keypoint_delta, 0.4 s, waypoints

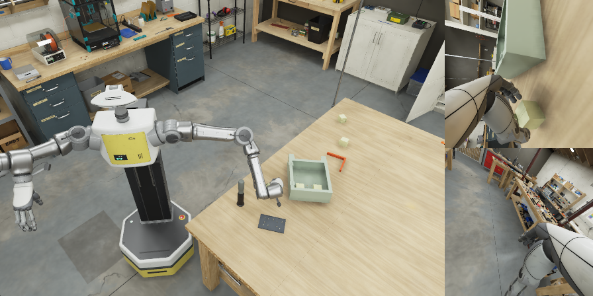R -749 1033 739, 0 100 0, 9 0 -100, 104, tips 9 -10 133, 25 112 135, 7 113 135, -11 113 131. L 275 1495 1258, -42 76 50, -77 0 -64, 65, tips 12 -11 133, 25 -92 135, 7 -92 135, -11 -43 71. Base. Camera 1554, -1 68 74, 100 1 0

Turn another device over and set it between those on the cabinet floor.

R500500500 L493523509503501502496501496t500500500i500500500m500500500r500500500 B500500500
